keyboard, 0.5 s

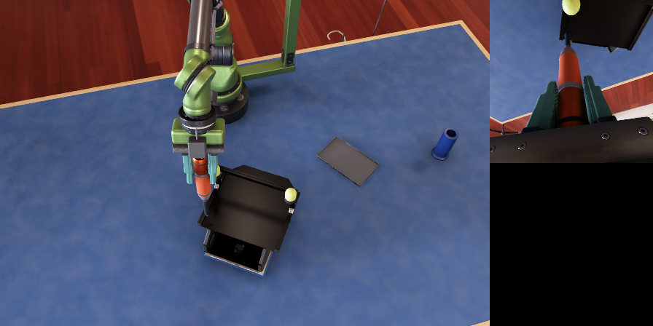R -86 794 523, -1 96 -28, 100 0 -1, 35. Camera 1086, 0 82 57, 100 0 0

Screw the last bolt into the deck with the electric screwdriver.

> d9 f7 s15 x35
